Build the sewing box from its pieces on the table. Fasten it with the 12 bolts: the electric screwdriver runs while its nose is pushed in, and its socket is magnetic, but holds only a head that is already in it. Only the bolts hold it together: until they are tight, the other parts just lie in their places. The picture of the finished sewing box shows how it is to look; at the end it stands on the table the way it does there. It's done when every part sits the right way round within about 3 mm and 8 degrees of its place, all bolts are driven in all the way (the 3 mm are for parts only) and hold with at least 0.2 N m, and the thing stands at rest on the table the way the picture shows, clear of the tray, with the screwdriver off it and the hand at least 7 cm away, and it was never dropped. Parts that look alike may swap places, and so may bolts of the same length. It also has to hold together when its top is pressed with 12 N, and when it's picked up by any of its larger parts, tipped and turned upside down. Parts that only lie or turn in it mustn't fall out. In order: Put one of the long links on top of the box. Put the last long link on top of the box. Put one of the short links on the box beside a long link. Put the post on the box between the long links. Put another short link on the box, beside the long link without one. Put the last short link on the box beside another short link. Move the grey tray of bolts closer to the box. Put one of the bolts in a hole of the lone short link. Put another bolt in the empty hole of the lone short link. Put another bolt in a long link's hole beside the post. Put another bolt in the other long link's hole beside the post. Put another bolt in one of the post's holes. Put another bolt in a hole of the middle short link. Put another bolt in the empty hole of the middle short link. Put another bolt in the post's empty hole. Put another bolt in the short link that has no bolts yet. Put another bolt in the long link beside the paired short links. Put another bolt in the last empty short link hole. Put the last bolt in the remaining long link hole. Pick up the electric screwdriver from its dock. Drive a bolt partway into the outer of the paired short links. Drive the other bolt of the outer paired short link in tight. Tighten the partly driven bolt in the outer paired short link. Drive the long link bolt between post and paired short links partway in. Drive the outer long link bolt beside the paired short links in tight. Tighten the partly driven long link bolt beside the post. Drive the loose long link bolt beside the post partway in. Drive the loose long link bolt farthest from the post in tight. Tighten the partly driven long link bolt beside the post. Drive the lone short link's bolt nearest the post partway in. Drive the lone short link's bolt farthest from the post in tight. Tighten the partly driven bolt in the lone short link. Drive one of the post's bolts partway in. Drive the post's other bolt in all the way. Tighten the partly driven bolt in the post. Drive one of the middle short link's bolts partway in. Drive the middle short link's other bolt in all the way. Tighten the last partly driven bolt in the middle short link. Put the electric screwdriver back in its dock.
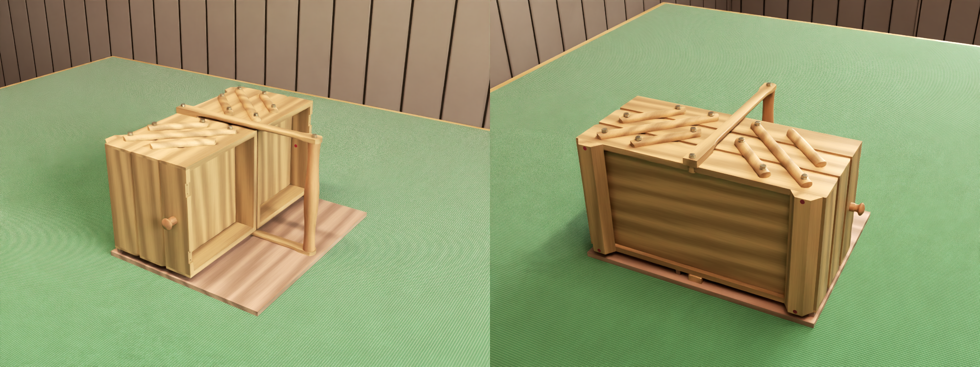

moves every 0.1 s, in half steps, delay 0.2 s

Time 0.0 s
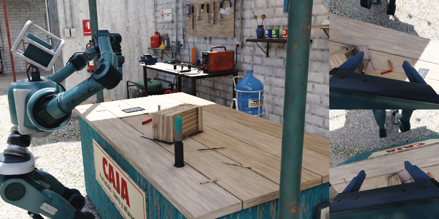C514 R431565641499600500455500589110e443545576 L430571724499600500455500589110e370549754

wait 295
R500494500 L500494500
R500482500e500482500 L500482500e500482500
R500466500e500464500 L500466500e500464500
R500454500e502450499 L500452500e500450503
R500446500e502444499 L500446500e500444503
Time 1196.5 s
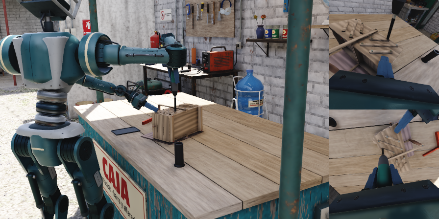C514 R512571682513599509443500582032e510531604 L486609687587546482479500402000e367560703

hold
R500510500
hold
hold
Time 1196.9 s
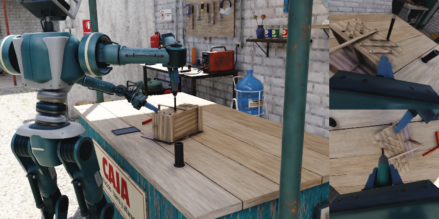C514 R512571682514599510443500582032e510531604 L486609687587546482479500402000e367560703

hold
hold
hold
hold
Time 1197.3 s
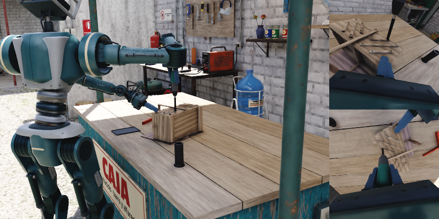C514 R512571682514599510443500582032e510531604 L486609687587546482479500402000e367560703

hold
hold
hold
R500510500
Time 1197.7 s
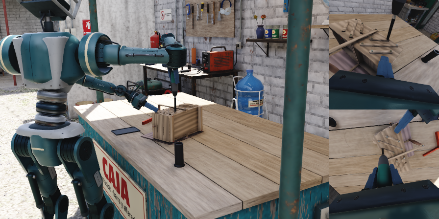C514 R512571682514599510443500582032e510531604 L486609687587546482479500402000e367560703

hold
hold
hold
hold
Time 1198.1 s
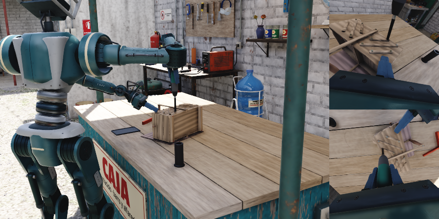C514 R512571682514599510443500582032e510531604 L486609687587546482479500402000e367560703

R502510499
hold
hold
hold
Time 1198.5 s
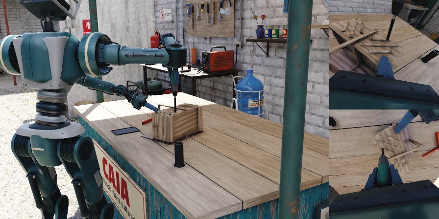C514 R512572682513599510443500582032e510531603 L486609687587546482479500402000e367560703

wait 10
R502510499
R500512500
hold
hold
hold
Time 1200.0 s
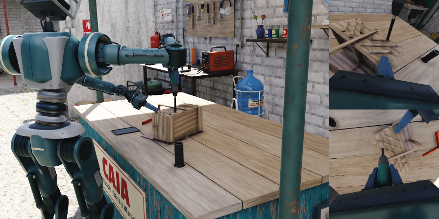C514 R512572682513599510443500582032e510531603 L486609687587546482479500402000e367560703

hold
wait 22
R500510500
R500502500
R499494498
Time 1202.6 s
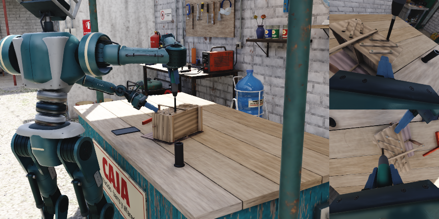C514 R512572682513599510443500582032e510531603 L486609687587546482479500402000e367560703

hold
hold
R502508499
R500512500
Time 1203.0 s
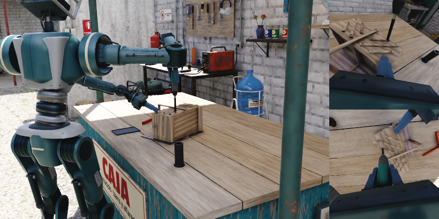C514 R512571682514599510443500582032e510531603 L486609687587546482479500402000e367560703

R500516500
R500516500
hold
hold
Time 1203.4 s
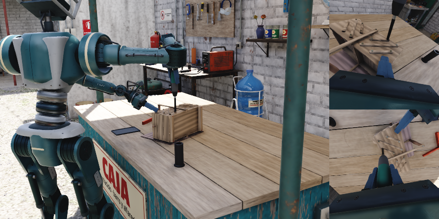C514 R512572682513599510442500582032e510531603 L486609687587546482479500402000e367560703

hold
R500510500
R500502500
R500496500
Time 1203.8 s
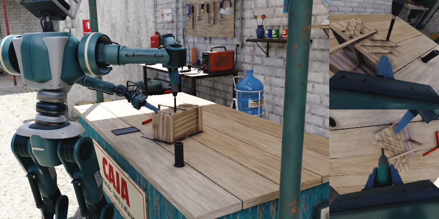C514 R512572681514599510443500582032e510531603 L486609687587546482479500402000e367560703

R502498499
hold
R500508500
R499512498
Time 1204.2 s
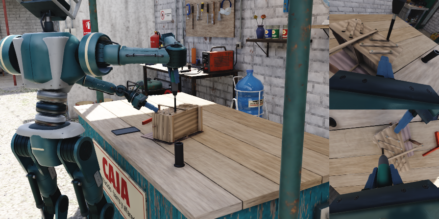C514 R512571681513599510443499582032e510531603 L486609687587546482479500402000e367560703

R499516498
R500516500
hold
hold
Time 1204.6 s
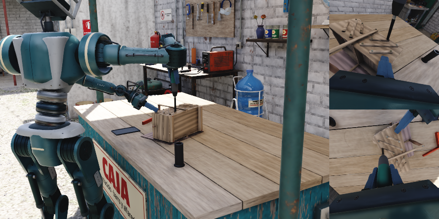C514 R512572681513599510442499582032e510531603 L486609687587546482479500402000e367560703

hold
hold
hold
hold
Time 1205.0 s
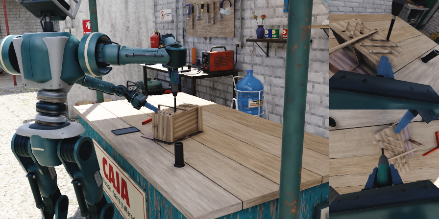C514 R512572681514599510443500582032e510531603 L486609687587546482479500402000e367560703

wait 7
R500508500
R499482498
R497456500
R500452503
R501464510
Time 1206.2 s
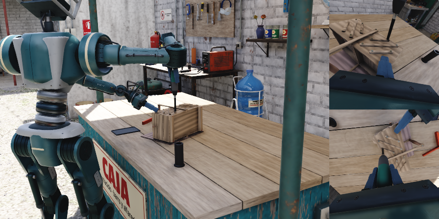C514 R511568681513599509443500582032e510531604 L486609687587546482479500402000e367560703

R502486530
R504500550
R504506560e498502555
R505508557
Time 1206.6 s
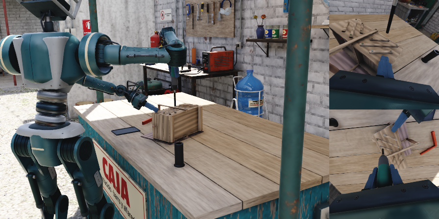C514 R512564687513599509443500582032e510531611 L486609687587546482479500402000e367560703

R503506543
R500504527
R499502514
hold
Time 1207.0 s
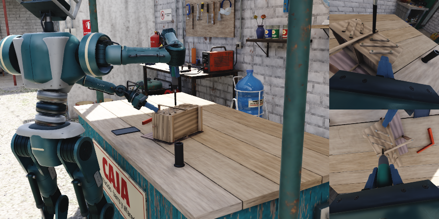C514 R513566696513599509443500582032e509532619 L486609687587546482479500402000e367560703

hold
hold
hold
hold
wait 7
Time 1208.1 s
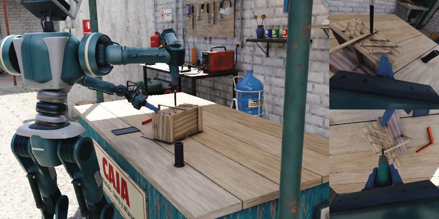C514 R513566697513599509443500582032e509532620 L486609687587546482479500402000e367560703

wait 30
R496506498
R493512495
R493516495
R496514498
R497510500
R498506501
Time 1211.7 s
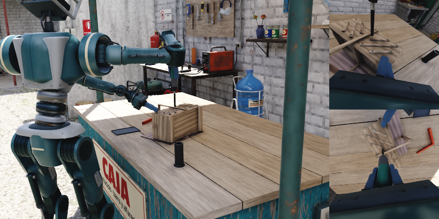C514 R511569696513599509443500582032e509533619 L486609687587546482479500402000e367560703

hold
R500502500
R499502498
R499504498
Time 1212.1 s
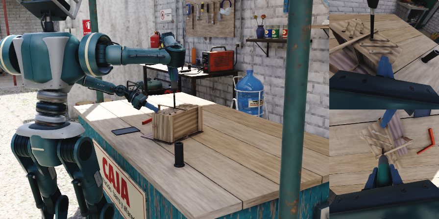C514 R511570697513599509443500582032e509533619 L486609687587546482479500402000e367560703

R499506498
R500508500
R500510500
hold
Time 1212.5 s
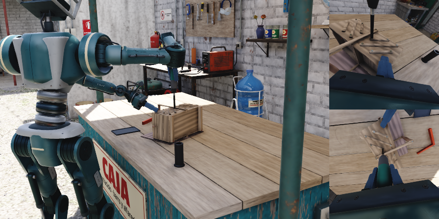C514 R511570696513599510443500582032e509533619 L486609687587546482479500402000e367560703

R502512499
R502514499
R502512499
R502512499
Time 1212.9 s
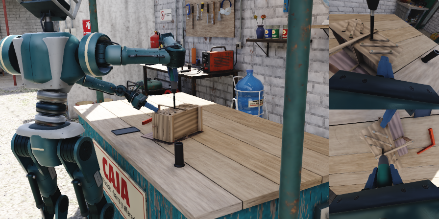C514 R511571696513599510443499582032e509533618 L486609687587546482479500402000e367560703

R502512499
hold
hold
hold
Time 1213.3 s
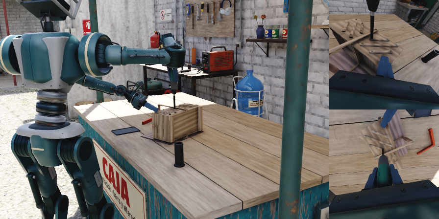C514 R511572696513599510443499582032e509533618 L486609687587546482479500402000e367560703

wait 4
R500512500
R501514502
hold
hold
hold
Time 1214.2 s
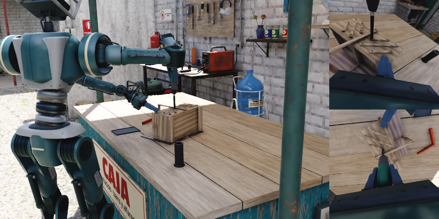C514 R511572696513599510443500582032e509533619 L486609687587546482479500402000e367560703

hold
hold
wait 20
R500512500
R500504500
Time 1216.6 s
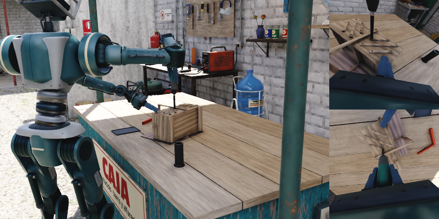C514 R511572696513599510443500582032e509533619 L486609687587546482479500402000e367560703

R500498500
R500498500
hold
R500508500
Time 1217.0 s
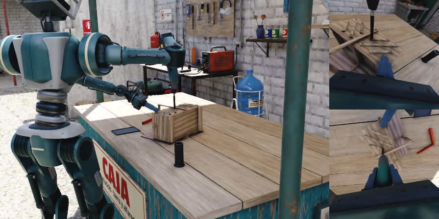C514 R511571696513599510443500582032e509533619 L486609687587546482479500402000e367560703

R500514500
R500516500
R501514502
R501514502
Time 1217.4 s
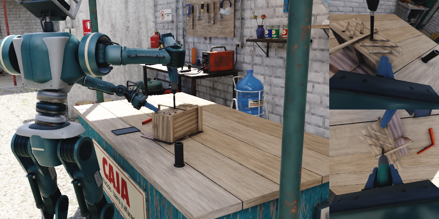C514 R511572696513599510442500582032e509533619 L486609687587546482479500402000e367560703

hold
hold
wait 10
R500510500
R500488500
